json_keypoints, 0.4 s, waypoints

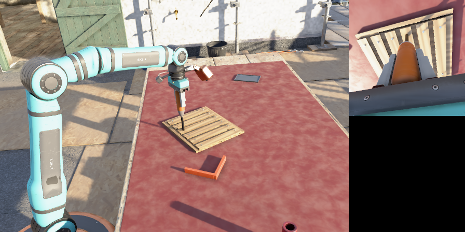R 582 428 162, 3 -3 -100, -48 87 -4, 34. Base. Camera 606 -869 832, -4 87 -49, 100 0 -8
{"arm": {"points": [579.1, 432.1, 282.3, 595.6, 404.5, 163.5, 569.3, 451.9, 161.3]}, "base": [0.0, 0.0, 0.000]}

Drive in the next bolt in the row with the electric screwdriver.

{"arm": {"points": [545.0, 500.4, 272.1, 575.2, 447.2, 166.5, 554.8, 483.9, 151.6]}, "base": [-0.1, 0.1, 0.000]}
